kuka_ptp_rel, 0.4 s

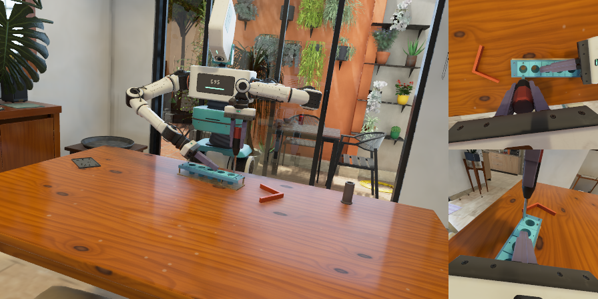R joints 71 24 -108 92 -38 22 -83, 377 129 65, -14 86 -49, 99 16 1, 0. L joints 87 56 -82 127 -88 96 72, 357 212 182, 0 1 -100, 2 -100 -1, 34. Torso joints 355. Base. Camera 1725 634 500, -92 -32 -23, -35 93 10

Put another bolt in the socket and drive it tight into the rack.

R: GRIP(3.9)
L: PTP_REL {A1 -0.32, A2 -0.14, A3 -0.20, A4 -0.27, A5 -0.45, A6 -0.25, A7 -0.17}
L: GRIP(0.0)
